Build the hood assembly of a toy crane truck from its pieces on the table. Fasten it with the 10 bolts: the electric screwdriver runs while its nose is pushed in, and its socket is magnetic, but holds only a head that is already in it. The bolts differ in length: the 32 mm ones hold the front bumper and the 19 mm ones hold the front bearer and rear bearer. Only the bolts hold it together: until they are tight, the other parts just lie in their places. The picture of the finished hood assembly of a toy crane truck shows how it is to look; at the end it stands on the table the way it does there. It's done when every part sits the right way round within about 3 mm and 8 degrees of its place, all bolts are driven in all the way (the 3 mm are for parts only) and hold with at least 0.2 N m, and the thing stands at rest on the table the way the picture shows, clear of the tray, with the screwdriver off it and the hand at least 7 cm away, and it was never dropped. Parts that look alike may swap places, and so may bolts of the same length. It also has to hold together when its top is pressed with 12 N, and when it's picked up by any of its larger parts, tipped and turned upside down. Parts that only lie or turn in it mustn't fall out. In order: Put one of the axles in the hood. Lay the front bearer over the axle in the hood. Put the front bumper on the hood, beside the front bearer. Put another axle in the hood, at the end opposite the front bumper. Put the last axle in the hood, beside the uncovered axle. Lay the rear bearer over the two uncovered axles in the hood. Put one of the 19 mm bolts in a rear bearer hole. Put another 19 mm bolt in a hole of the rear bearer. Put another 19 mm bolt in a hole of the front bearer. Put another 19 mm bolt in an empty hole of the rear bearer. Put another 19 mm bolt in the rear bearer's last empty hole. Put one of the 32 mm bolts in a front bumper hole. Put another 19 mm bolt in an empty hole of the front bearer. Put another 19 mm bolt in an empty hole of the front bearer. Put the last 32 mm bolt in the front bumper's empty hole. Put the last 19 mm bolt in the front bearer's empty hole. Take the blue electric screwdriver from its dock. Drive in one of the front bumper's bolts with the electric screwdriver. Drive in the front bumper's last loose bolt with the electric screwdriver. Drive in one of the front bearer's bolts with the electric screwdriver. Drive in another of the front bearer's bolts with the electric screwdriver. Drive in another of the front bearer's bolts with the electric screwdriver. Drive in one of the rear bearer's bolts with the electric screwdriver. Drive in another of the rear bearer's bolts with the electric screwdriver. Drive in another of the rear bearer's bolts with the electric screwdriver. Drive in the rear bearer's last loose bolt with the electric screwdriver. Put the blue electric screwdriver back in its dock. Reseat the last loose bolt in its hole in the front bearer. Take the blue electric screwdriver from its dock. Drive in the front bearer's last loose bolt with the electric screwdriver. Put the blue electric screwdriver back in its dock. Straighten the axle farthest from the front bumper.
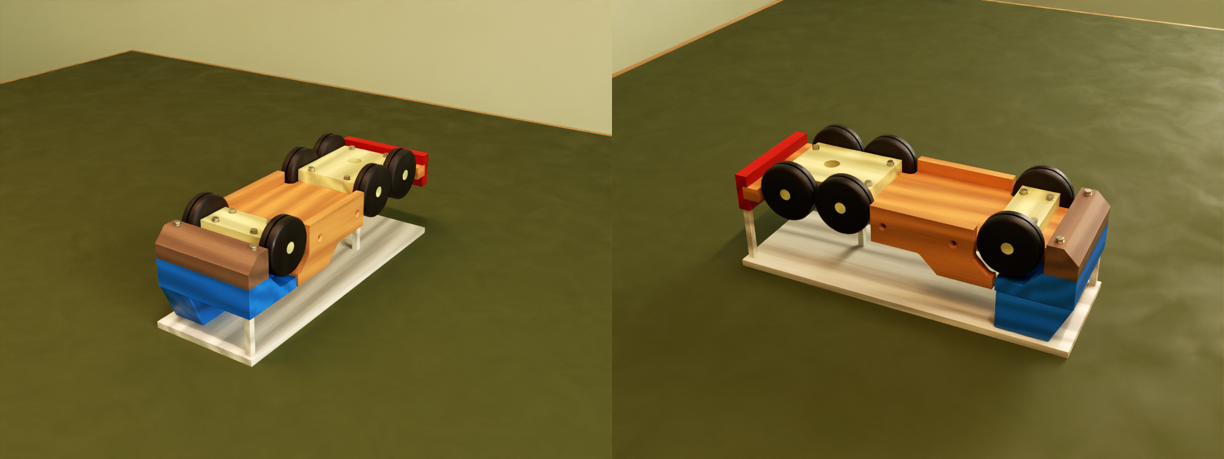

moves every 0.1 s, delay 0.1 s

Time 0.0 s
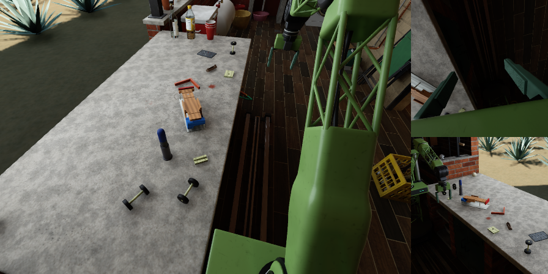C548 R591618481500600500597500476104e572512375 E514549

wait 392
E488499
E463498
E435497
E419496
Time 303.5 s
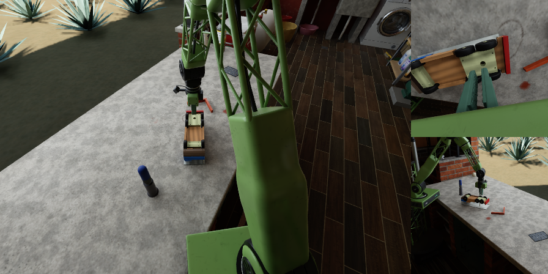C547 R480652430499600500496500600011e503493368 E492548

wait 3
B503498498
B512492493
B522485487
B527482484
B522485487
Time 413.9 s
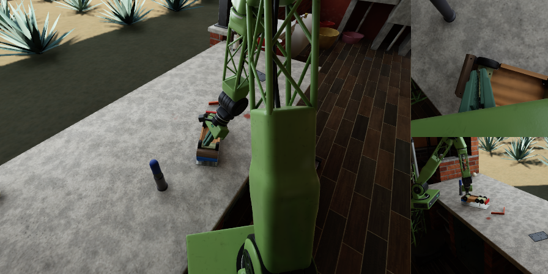C547 R492660384455587481463501593006e525492372 E492548

R500502500
R500503500
R500503500
hold
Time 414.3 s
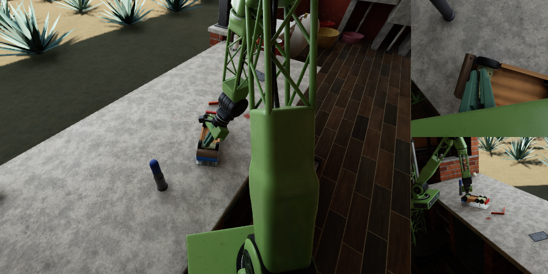C547 R492661384455587481463501593006e525493373 E492548

hold
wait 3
R500500500500500500514
R500500500500500500504
hold
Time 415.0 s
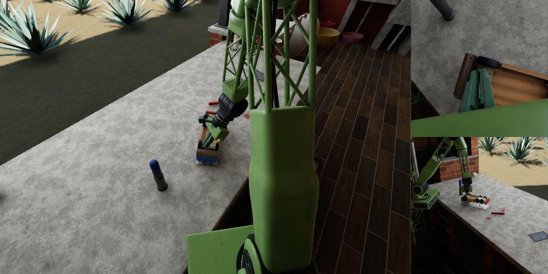C547 R492661384455587481463501593012e525493373 E492548

hold
hold
hold
hold
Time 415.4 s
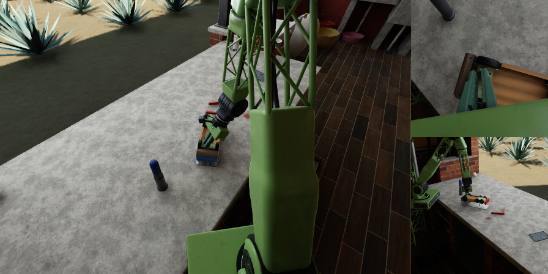C547 R492661384455587481463501593010e525493373 E492548

hold
hold
hold
hold
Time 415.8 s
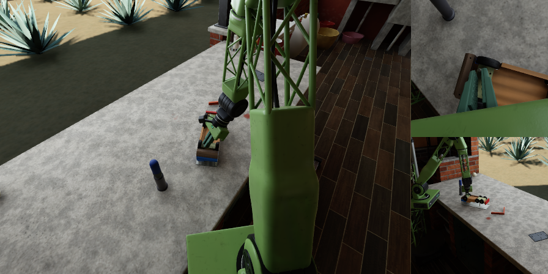C547 R492661384455587481463501593010e525493373 E492548

hold
hold
hold
hold
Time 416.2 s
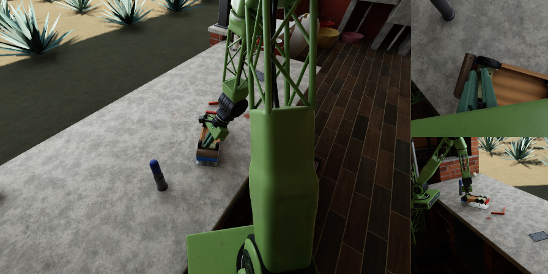C547 R492661384455587481463501593010e525493373 E492548

hold
hold
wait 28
R500500500
R500496500
